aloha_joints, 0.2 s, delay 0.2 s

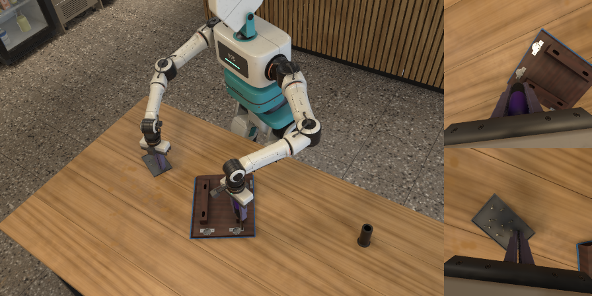R joints 78 2 -97 47 -94 76 -165, 571 -40 15, 0 0 -100, -50 86 0, 4. L joints 86 64 -87 76 -91 89 -165, 498 466 136, -1 0 -100, 5 -100 0, 31. Torso joints 348. Base. Camera 974 1223 1479, -34 -59 -74, -80 59 -10
[1.495, 1.115, -1.520, 1.327, -1.594, 1.556, -2.878, 0.24, 1.364, 0.037, -1.701, 0.812, -1.633, 1.330, -2.873, 0.03, 0.348, 0.000, 0.000, 0.000]

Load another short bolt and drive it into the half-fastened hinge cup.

[1.483, 1.116, -1.523, 1.322, -1.593, 1.540, -2.883, 0.18, 1.363, 0.033, -1.700, 0.805, -1.632, 1.331, -2.876, 0.06, 0.348, 0.000, 0.000, 0.000]
